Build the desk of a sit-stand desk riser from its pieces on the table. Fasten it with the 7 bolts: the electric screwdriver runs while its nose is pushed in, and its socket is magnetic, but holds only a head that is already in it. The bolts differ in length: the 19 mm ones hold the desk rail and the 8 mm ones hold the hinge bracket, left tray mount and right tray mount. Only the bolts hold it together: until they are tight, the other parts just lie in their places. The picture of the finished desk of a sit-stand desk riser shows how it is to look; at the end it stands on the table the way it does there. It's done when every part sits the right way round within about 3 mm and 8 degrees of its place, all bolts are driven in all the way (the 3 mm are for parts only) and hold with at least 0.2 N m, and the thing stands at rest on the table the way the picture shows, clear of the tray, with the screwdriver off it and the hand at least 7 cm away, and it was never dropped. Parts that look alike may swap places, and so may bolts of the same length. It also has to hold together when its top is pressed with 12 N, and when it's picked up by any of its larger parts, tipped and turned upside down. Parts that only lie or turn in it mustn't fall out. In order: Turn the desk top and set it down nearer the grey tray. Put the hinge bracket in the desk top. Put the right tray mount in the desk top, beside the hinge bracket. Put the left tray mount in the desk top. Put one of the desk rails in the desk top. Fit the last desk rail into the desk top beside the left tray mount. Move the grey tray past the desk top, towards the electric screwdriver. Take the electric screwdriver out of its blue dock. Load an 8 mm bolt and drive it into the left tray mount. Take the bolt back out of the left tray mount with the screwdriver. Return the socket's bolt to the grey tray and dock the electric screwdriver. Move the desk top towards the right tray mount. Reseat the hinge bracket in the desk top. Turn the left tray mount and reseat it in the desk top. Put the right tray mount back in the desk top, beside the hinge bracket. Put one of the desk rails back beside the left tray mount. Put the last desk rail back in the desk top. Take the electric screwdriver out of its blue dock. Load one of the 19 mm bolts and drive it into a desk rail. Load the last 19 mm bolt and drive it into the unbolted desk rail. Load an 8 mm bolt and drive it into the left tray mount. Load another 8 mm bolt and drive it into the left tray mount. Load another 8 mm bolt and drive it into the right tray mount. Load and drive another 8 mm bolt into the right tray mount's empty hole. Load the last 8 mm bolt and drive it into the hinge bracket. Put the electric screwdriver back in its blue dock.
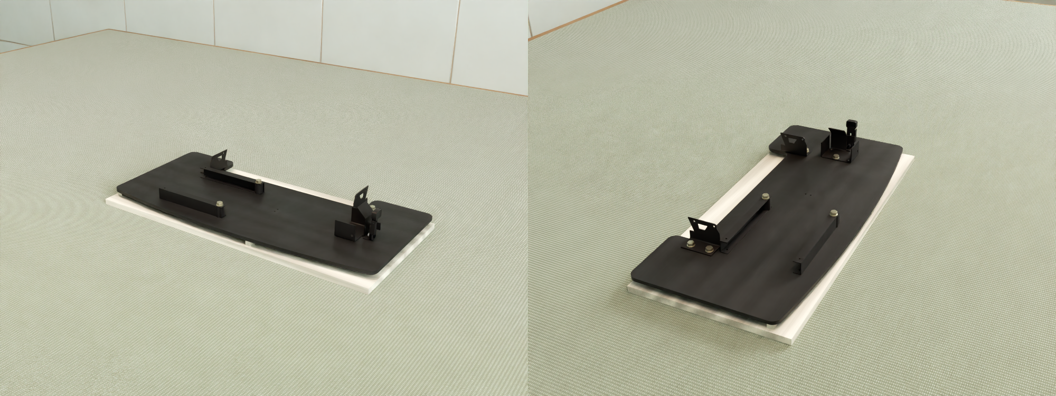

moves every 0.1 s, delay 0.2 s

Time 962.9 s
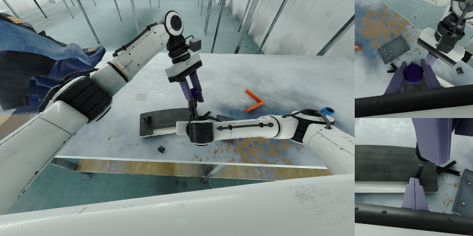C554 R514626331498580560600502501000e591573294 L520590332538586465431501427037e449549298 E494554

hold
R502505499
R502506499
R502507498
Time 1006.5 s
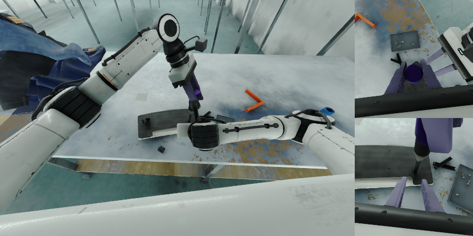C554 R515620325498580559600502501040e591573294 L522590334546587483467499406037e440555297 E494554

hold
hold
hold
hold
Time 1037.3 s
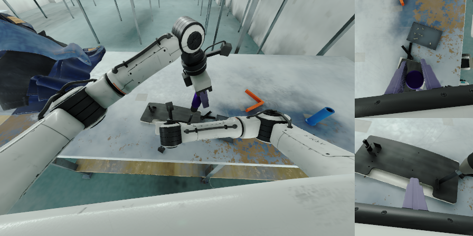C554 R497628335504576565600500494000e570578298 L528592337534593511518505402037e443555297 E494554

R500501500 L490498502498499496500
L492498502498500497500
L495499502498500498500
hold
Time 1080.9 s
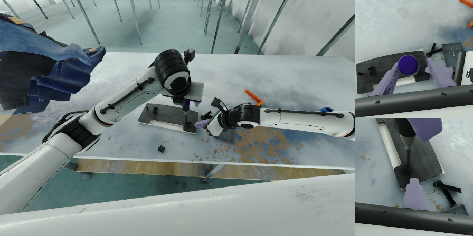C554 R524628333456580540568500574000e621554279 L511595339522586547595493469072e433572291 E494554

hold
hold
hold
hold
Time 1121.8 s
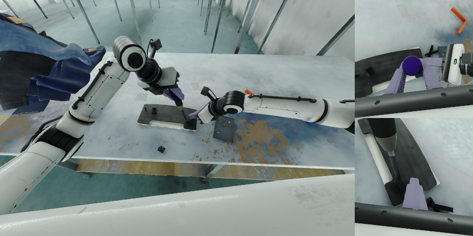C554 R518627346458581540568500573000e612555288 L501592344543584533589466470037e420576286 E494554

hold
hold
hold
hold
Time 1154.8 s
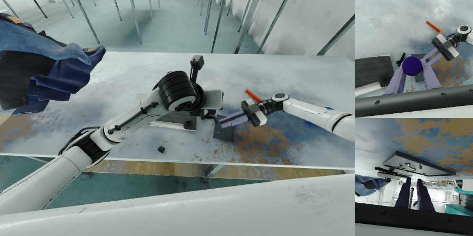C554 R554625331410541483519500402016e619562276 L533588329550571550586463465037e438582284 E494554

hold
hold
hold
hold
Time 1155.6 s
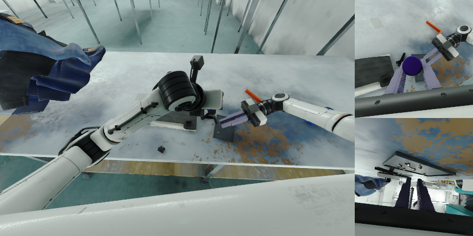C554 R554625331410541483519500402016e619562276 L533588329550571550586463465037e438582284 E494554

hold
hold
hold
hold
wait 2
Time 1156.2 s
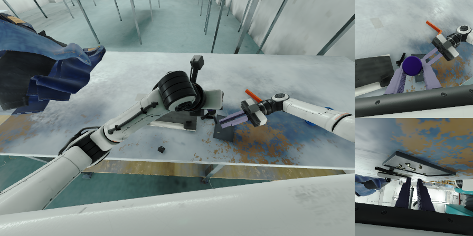C554 R554625331410541483519500402016e619562276 L533588329550571550586463465037e438582284 E494554

hold
hold
hold
hold
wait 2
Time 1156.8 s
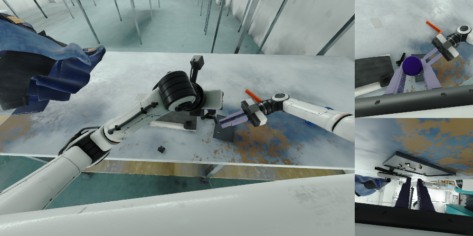C554 R554625331410541483519500402016e619562276 L533588329550571550586463465037e438582284 E494554

hold
hold
hold
hold
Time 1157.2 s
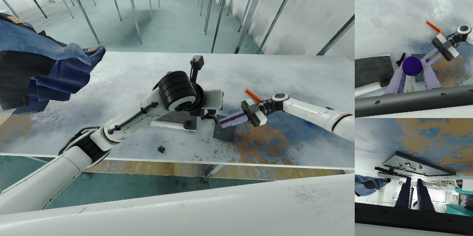C554 R554625331410541483519500402016e619562276 L533588329550571550586463465037e438582284 E494554

hold
hold
hold
hold
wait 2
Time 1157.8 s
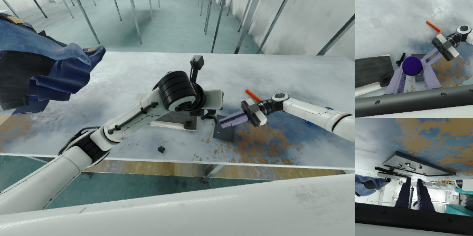C554 R554625331410541483519500402016e619562276 L533588329550571550586463465037e438582284 E494554

hold
hold
hold
hold
hold
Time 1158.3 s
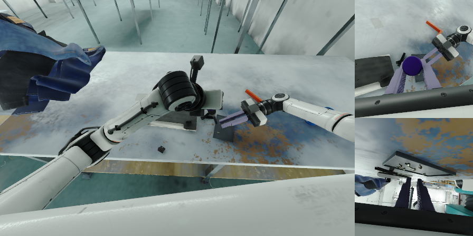C554 R554625331410541483519500402016e619562276 L533588329550571550586463465037e438582284 E494554

hold
hold
hold
hold
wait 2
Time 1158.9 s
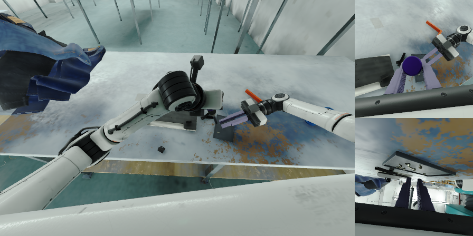C554 R554625331410541483519500402016e619562276 L533588329550571550586463465037e438582284 E494554

hold
hold
hold
hold
hold
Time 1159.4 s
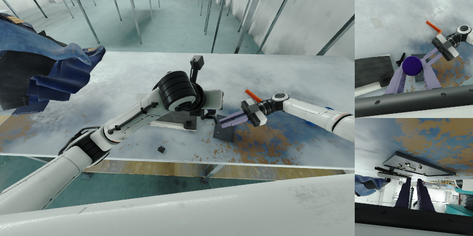C554 R554625331410541483519500402016e619562276 L533588329550571550586463465037e438582284 E494554

hold
hold
hold
hold
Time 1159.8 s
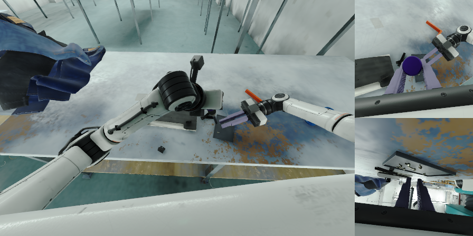C554 R554625331410541483519500402016e619562276 L533588329550571550586463465037e438582284 E494554

hold
hold
hold
hold
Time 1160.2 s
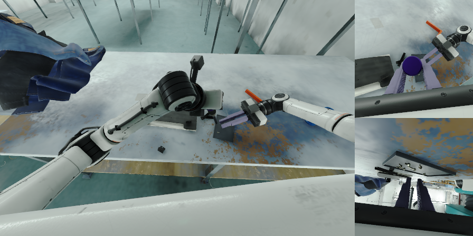C554 R554625331410541483519500402016e619562276 L533588329550571550586463465037e438582284 E494554

hold
hold
hold
hold
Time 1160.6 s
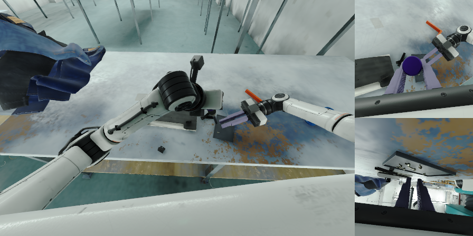C554 R554625331410541483519500402016e619562276 L533588329550571550586463465037e438582284 E494554

hold
hold
hold
hold
hold
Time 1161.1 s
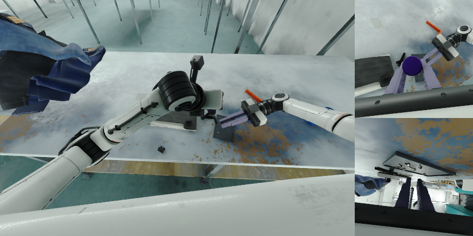C554 R554625331410541483519500402016e619562276 L533588329550571550586463465037e438582284 E494554

hold
hold
hold
hold
R500500500500500500494
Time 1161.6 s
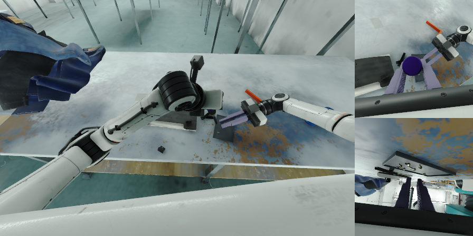C554 R554625331410541483519500402016e619562276 L533588329550571550586463465037e438582284 E494554

R497499499
R493498499
R492498499e500503497
R491498499
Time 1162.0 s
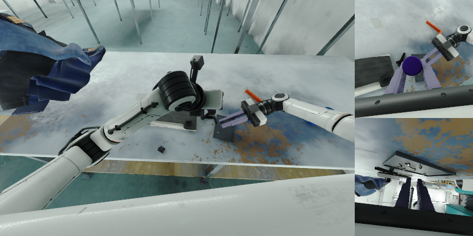C554 R553624331410541483519500402016e619562275 L533588329550571550586463465037e438582284 E494554

R492500498
R493500499
R495500500
R497500500
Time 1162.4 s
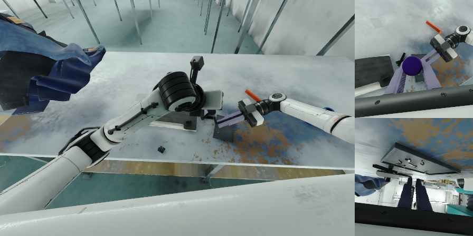C554 R550624330410541483519500402010e619563275 L533589329550571550586463465037e438582284 E494554

R497500499
hold
R499500499
hold
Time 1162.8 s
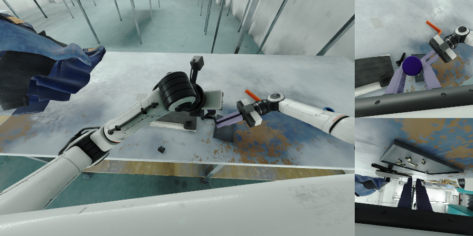C554 R548624330410541483519500402010e619564275 L533589329550571550586463465037e438582284 E494554

hold
R500500500
hold
hold
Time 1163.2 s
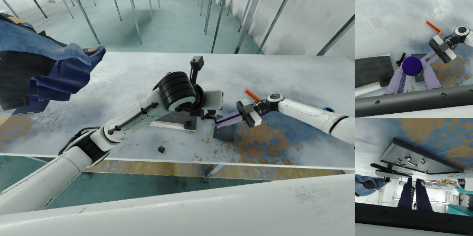C554 R548624330410541483519500402010e619564275 L533589329550571550586463465037e438582284 E494554

hold
hold
hold
hold
hold
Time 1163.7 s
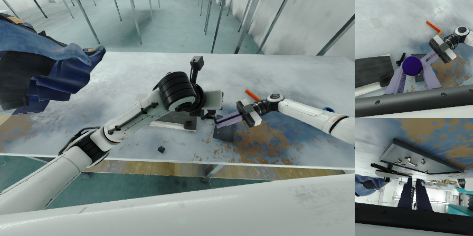C554 R548624330410541483519500402010e619564275 L533589329550571550586463465037e438582284 E494554

hold
hold
hold
hold
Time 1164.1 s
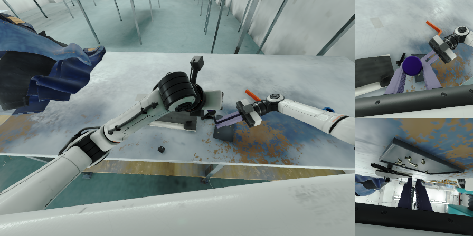C554 R548624330410541483519500402010e619564275 L533589329550571550586463465037e438582284 E494554

hold
hold
hold
hold
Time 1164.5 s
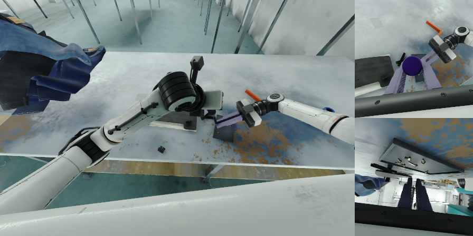C554 R548624330410541483519500402010e619564275 L533589329550571550586463465037e438582284 E494554

hold
hold
hold
hold
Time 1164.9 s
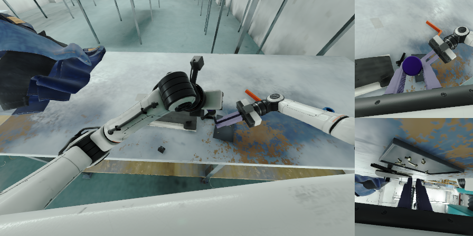C554 R548624330410541483519500402010e619564275 L533589329550571550586463465037e438582284 E494554

hold
hold
hold
hold
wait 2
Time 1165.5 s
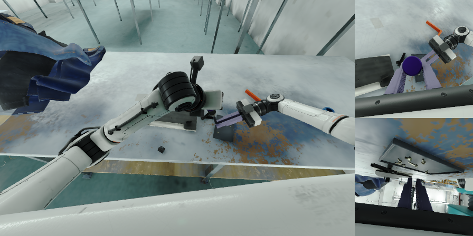C554 R548624330410541483519500402010e619564275 L533589329550571550586463465037e438582284 E494554

hold
hold
hold
hold
hold
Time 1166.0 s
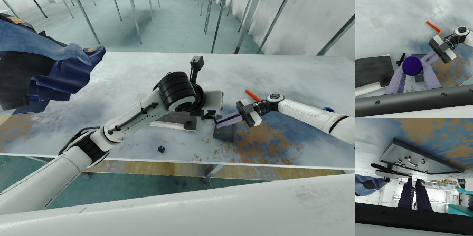C554 R548624330410541483519500402010e619564275 L533589329550571550586463465037e438582284 E494554

hold
hold
hold
hold
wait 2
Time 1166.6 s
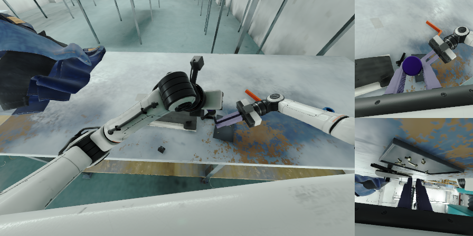C554 R548624330410541483519500402010e619564275 L533589329550571550586463465037e438582284 E494554

hold
hold
hold
hold
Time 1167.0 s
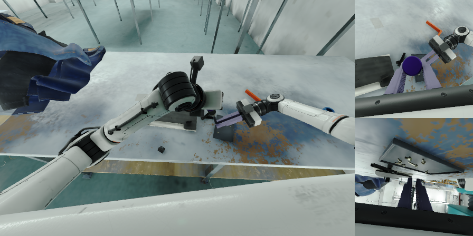C554 R548624330410541483519500402010e619564275 L533589329550571550586463465037e438582284 E494554

hold
hold
hold
hold
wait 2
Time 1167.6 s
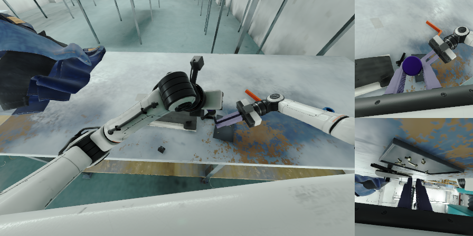C554 R548624330410541483519500402010e619564275 L533589329550571550586463465037e438582284 E494554

hold
hold
hold
hold
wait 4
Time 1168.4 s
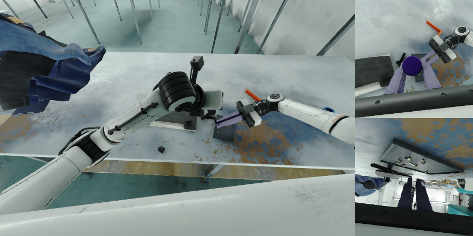C554 R548624330410541483519500402010e619564275 L533589329550571550586463465037e438582284 E494554

hold
hold
hold
hold
hold
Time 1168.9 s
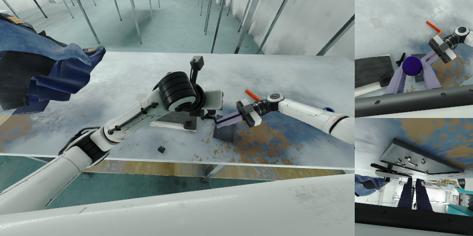C554 R548624330410541483519500402010e619564275 L533589329550571550586463465037e438582284 E494554

hold
hold
hold
R499499500
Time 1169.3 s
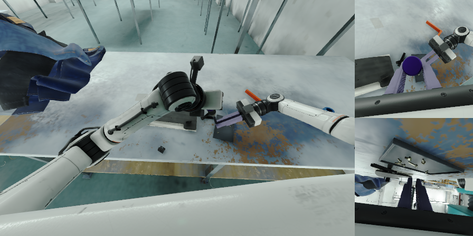C554 R548624330410541483519500402010e619564275 L533589329550571550586463465037e438582284 E494554

hold
R500499500
hold
R500499500
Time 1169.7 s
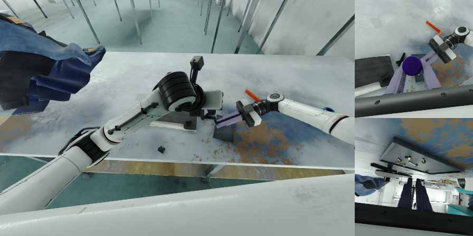C554 R547624330410541483519500402010e619563275 L533589329550571550586463465037e438582284 E494554

hold
hold
hold
hold
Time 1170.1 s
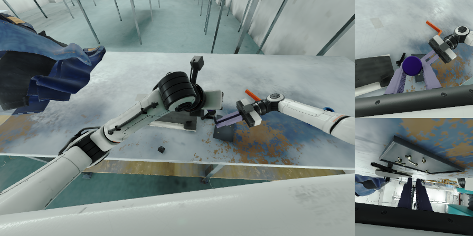C554 R547624330410541483519500402010e619563275 L533589329550571550586463465037e438582284 E494554

hold
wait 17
R500500500500500500490
hold
hold
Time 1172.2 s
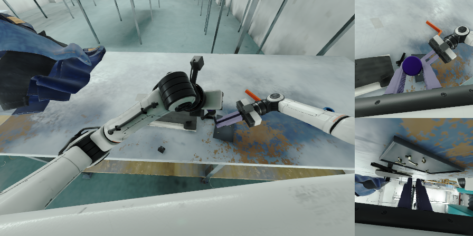C554 R547624330410541483519500402010e619563275 L533589329550571550586463465037e438582284 E494554

hold
hold
hold
L500501500
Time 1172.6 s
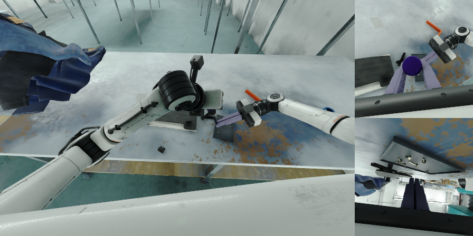C554 R547624330410541483518500402002e620563274 L533589329550571549586463466037e438582284 E494554

hold
L500500499
hold
hold
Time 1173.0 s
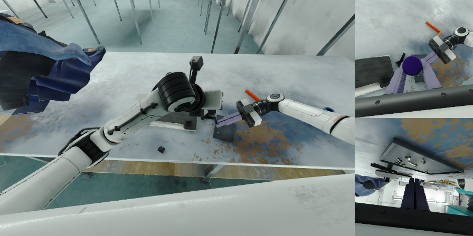C554 R548624330411541483519500402002e619563275 L533588329551570550586463465037e438582284 E494554

hold
hold
hold
hold
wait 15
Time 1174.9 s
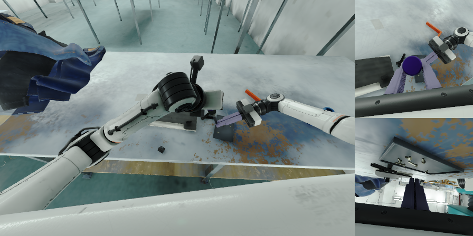C554 R548624330411541483519500402002e619563275 L533588329550570551586463465037e438582284 E494554

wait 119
L500501499
L500500499
L499499499
hold
L499499498
hold
L499498499
L499497499
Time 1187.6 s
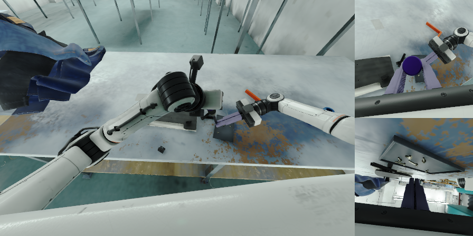C554 R547624330410541483519500402002e619563275 L533588328550570551586463465037e438582284 E494554

L499496499
L499496499
R502501501 L498495499
L498494498
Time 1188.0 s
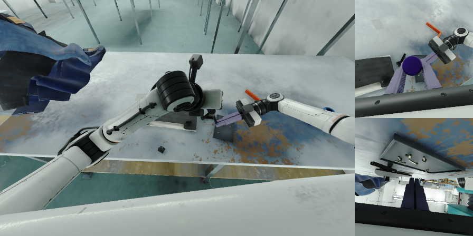C554 R547623330410541482519500402002e619563275 L533587328550570551586463465037e438582284 E494554

L498494498
hold
R500502499
hold
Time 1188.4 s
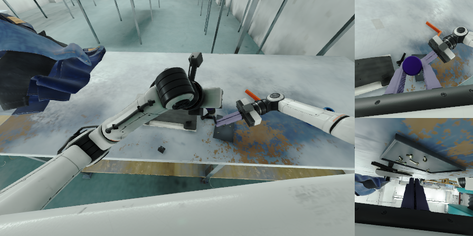C554 R547623330410541483519500402002e619563275 L532586328550571550586463465037e438581285 E494554

R500501499
hold
hold
hold
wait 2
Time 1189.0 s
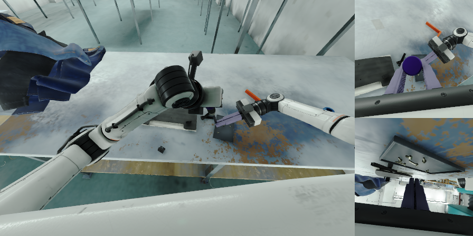C554 R547624330410541483519500402002e619563275 L532586328550571550586463465037e438581285 E494554

R500499500
hold
hold
R500500500
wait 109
L499498500
L496492499
L491485499
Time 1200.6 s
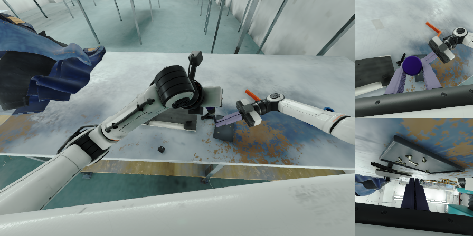C554 R547624330410541483519500402002e619563275 L532586328550571550586463465037e438581285 E494554

L479482499
R500500499501499500500 L467483499
R501500498505495499500 L461484500
R502500497510490498500 L463486501e471495499
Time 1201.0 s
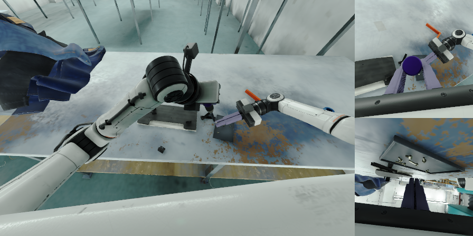C554 R547624330410541483519500402002e619563275 L527580328550571550586463465037e435579286 E494554

R503500497515484496500 L471490501
R504501495520479495500 L480493501
R505501495523477496500 L490496500
R507501495523476496500 L496498500
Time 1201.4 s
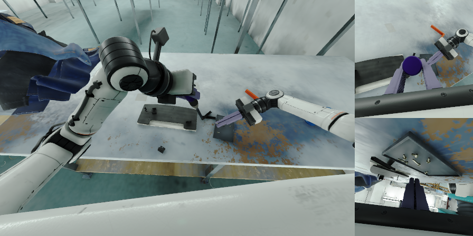C554 R548624329415547476533513406002e618563277 L512574328550571550586463465037e424578285 E494554

R507501495523476495500
R506501496523476495500
R506501496523476495500e504488501
R506501497523476496500
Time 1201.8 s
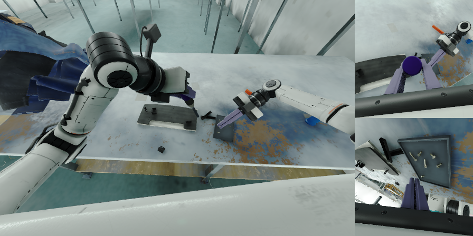C554 R551624327427560468561536429002e617560279 L509574328550571550586463465037e422577285 E494554

R506501497523476496500
R506500498523476495500
R506500499524476495500
R506500499523476496500
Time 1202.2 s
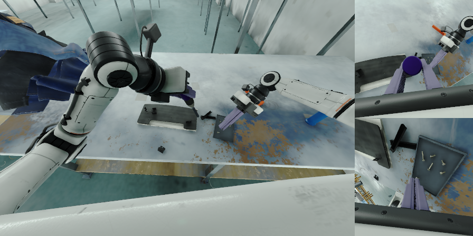C554 R553625325446579469584549478002e619555279 L509573328550571550586463465037e422577285 E494554

R505500500523476496500
R505500500523476496500
R505499500523477496500
R504499500523477496500
